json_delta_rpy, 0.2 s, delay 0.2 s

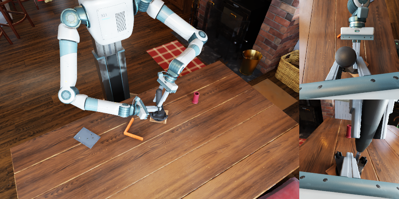R 547 77 92, 8 91 -42, 100 -9 -1, 0. L 569 52 192, 5 -49 -87, -100 -9 0, 37. Base. Camera 1318 -409 1220, -58 31 -75, 49 87 -2

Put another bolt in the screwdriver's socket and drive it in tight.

{"left": {"position": {"x": -0.4, "y": 0.0, "z": 8.9}, "grip": 0.00}}
